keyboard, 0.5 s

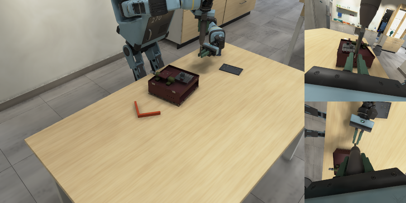R 309 662 1541, 0 100 0, 96 0 -27, 36. L 318 842 1549, -72 8 -69, -70 -1 72, 13. Base. Camera 1768, 0 62 78, 100 0 0

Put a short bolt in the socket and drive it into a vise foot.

R> r12 x36
